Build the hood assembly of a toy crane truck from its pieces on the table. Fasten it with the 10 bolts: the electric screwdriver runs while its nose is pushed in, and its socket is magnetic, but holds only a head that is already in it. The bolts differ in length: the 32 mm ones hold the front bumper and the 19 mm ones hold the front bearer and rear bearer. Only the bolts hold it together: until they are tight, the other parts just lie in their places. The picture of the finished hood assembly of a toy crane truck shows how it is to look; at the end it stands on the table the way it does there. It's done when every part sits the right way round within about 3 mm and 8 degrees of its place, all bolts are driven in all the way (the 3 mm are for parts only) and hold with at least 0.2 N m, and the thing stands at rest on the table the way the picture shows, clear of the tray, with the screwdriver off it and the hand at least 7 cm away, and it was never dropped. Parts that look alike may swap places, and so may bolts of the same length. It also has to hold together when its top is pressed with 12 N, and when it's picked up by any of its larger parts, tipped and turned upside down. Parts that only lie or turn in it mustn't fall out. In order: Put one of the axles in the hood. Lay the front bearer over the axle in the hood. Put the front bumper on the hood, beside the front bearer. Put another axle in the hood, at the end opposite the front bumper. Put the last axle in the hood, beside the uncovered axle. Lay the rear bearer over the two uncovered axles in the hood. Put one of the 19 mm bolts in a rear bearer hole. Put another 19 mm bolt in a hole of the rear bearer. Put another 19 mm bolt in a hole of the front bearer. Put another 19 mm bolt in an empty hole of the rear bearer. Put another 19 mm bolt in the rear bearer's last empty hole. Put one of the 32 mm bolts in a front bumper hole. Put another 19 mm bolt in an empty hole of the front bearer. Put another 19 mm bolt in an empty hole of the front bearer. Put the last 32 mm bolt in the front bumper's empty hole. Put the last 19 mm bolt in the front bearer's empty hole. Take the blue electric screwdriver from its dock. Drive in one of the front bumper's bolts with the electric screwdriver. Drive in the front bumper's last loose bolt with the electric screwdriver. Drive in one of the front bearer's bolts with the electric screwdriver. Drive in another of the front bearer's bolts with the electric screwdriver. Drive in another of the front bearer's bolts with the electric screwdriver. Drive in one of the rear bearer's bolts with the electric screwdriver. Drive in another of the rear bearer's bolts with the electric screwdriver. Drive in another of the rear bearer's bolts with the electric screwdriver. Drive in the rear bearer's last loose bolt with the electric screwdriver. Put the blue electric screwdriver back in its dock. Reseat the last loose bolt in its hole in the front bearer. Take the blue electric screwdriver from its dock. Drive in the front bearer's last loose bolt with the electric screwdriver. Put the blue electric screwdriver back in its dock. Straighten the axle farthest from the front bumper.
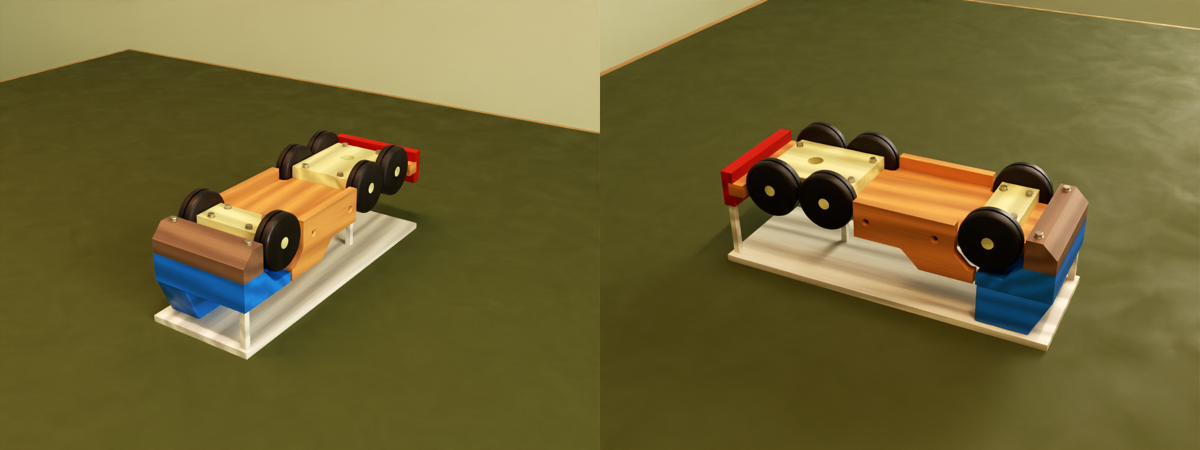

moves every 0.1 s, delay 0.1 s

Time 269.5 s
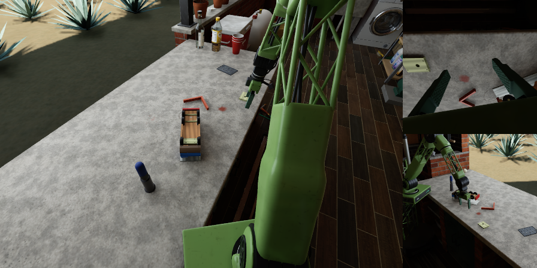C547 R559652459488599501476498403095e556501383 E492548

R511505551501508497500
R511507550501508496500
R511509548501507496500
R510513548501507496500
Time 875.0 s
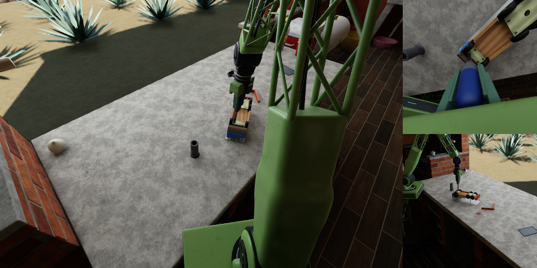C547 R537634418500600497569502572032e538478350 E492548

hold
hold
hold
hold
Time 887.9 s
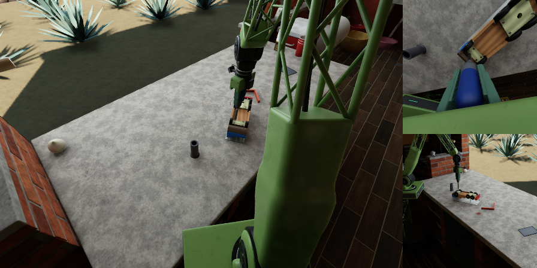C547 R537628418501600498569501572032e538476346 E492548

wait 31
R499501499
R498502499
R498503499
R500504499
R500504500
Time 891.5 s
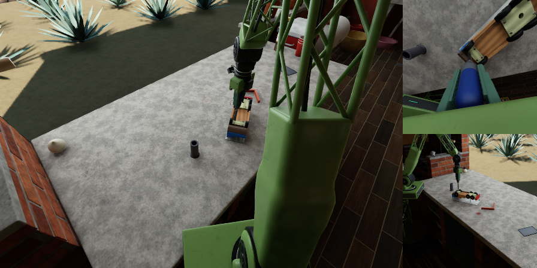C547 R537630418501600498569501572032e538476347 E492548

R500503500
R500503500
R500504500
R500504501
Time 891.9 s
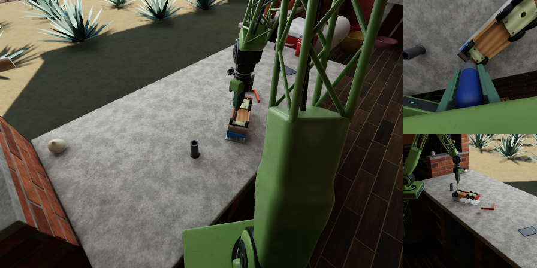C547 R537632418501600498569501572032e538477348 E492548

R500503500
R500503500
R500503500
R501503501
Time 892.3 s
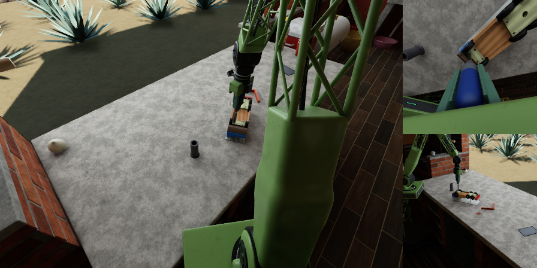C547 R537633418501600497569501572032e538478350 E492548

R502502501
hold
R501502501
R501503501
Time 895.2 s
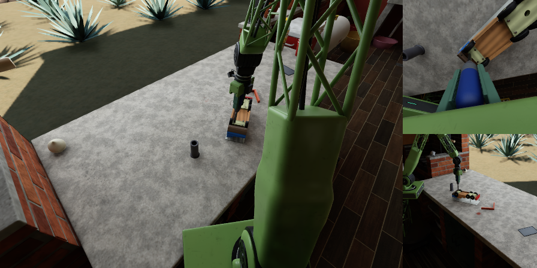C547 R537634418500600497569502572032e538478350 E492548

hold
hold
hold
R501504501
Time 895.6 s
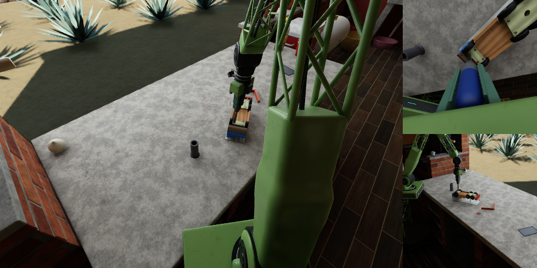C547 R537634418500600497569502572032e538478350 E492548

hold
R501503501
hold
hold
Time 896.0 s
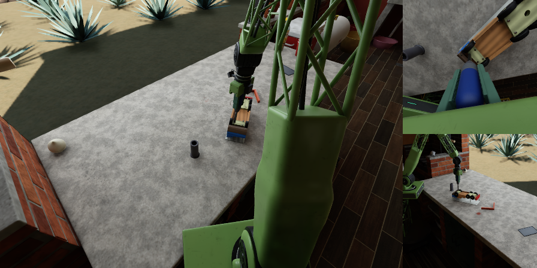C547 R537634418500600497569502572032e538478350 E492548

R501504501
hold
hold
hold
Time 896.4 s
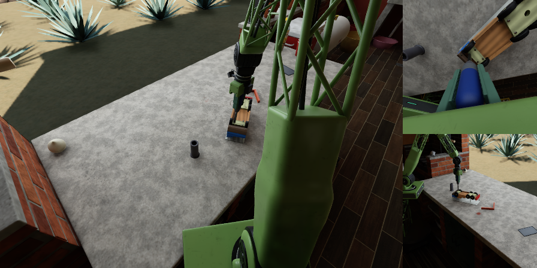C547 R537634418500600497569502572032e538478350 E492548

hold
R501503501
hold
hold
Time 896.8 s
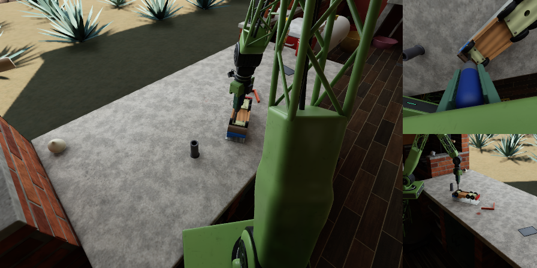C547 R537634418500600497569502572032e538478350 E492548

hold
hold
hold
hold
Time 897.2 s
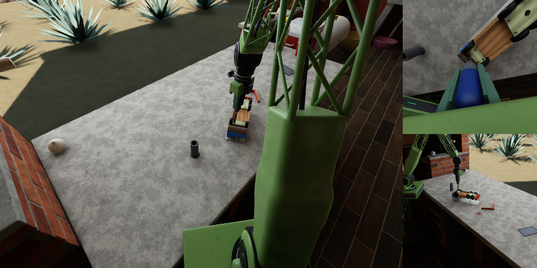C547 R537634418500600497569502572032e538478350 E492548

R501504501
hold
R501503501
hold
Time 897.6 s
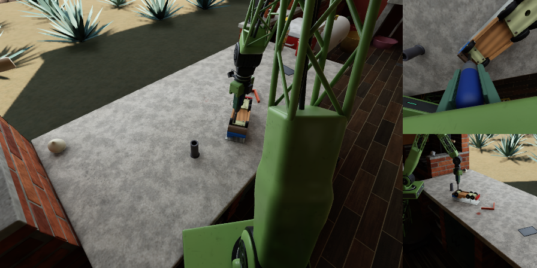C547 R537634418500600497569502572032e538478350 E492548

hold
hold
R501504501
hold
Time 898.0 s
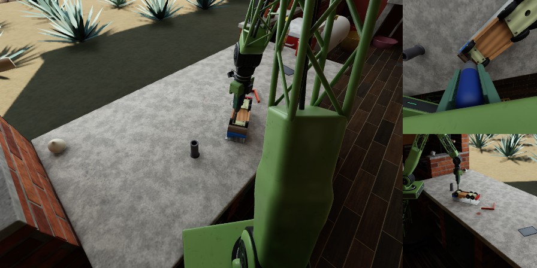C547 R537634418500600497569502572032e538478350 E492548

hold
hold
hold
hold
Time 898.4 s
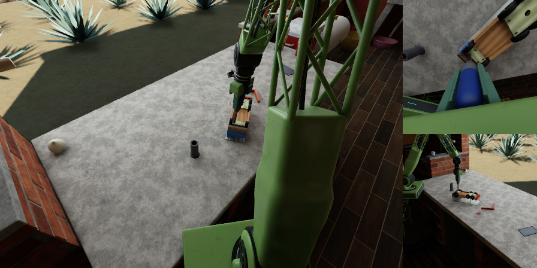C547 R537634418500600497569502572032e538478350 E492548

hold
hold
hold
hold
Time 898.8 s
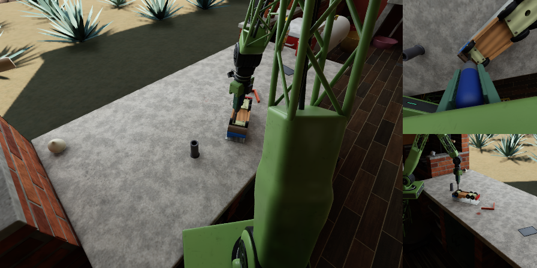C547 R537634418500600497569502572032e538478350 E492548

hold
hold
hold
R501503501
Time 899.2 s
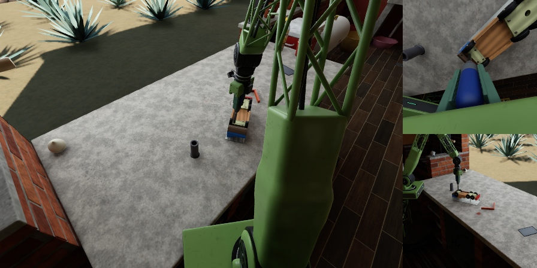C547 R537634418500600497569502572032e538478350 E492548

hold
hold
hold
hold
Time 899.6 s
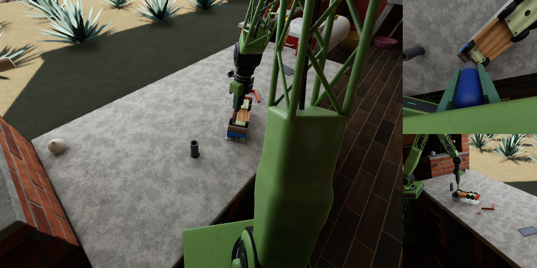C547 R537634418500600497569502572032e538478350 E492548

hold
hold
hold
R501504501
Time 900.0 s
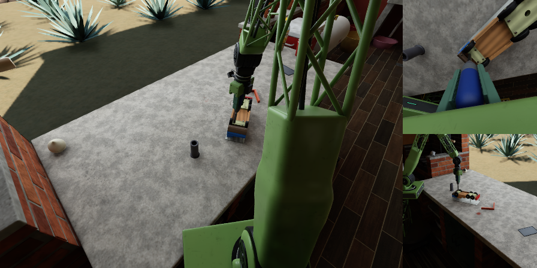C547 R537634418500600497569502572032e538478350 E492548

hold
R501503501
hold
hold
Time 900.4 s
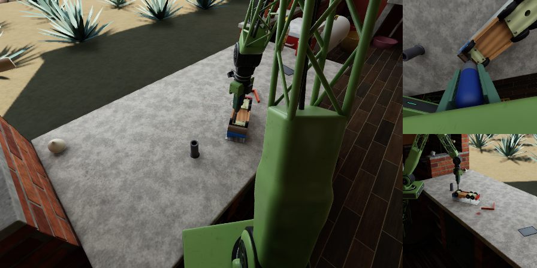C547 R537634418500600498569502572032e538478350 E492548

hold
hold
hold
hold
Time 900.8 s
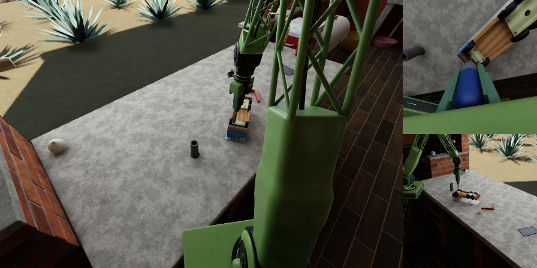C547 R537634418500600498569502572032e538478350 E492548

hold
R501503501
hold
hold
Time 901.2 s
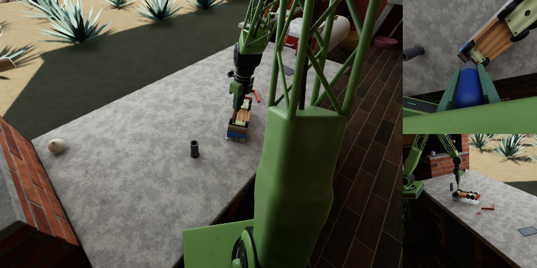C547 R537634418500600497569502572032e538478350 E492548

hold
hold
hold
hold
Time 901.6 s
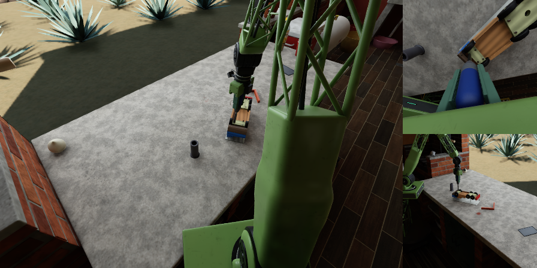C547 R537634418500600497569502572032e538478350 E492548

hold
hold
hold
R501504501
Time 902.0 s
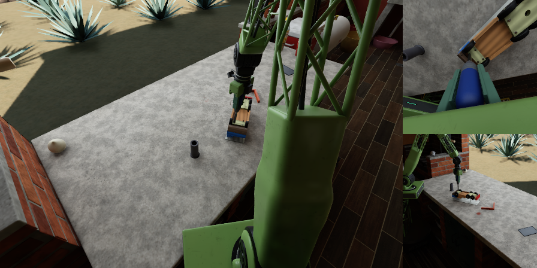C547 R537634418500600497569502572032e538478350 E492548

hold
hold
hold
hold
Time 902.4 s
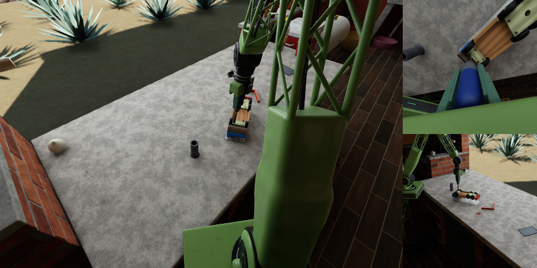C547 R537634418500600497569502572032e538478350 E492548

R501503501
hold
hold
R501504501
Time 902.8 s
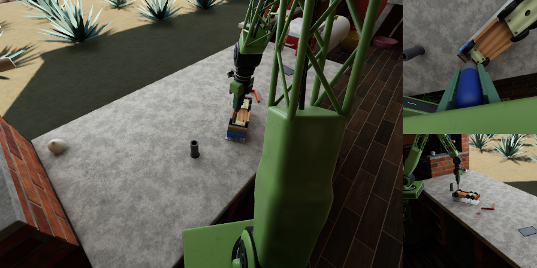C547 R537634418500600497569502572032e538478350 E492548

hold
hold
hold
R501503501
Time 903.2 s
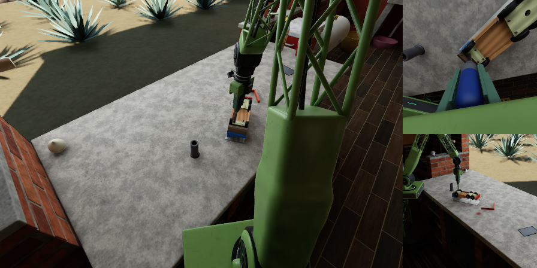C547 R537634418500600497569502572032e538478350 E492548

hold
hold
hold
R501504501
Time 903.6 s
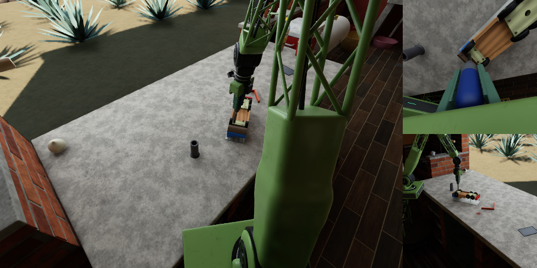C547 R537634418500600497569502572032e538478350 E492548

hold
hold
hold
hold
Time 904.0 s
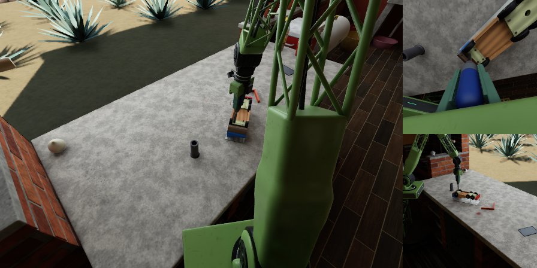C547 R537634418500600497569502572032e538478350 E492548

R501503501
hold
hold
hold
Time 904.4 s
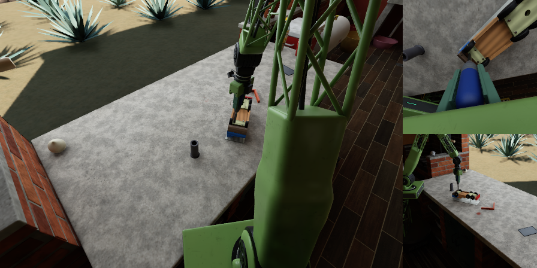C547 R537634418500600497569502572032e538478350 E492548

hold
hold
hold
R501504501
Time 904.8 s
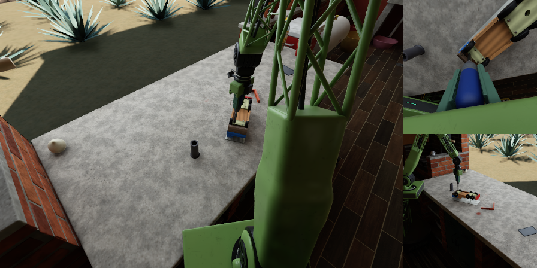C547 R537634418500600497569502572032e538478350 E492548

hold
hold
hold
hold
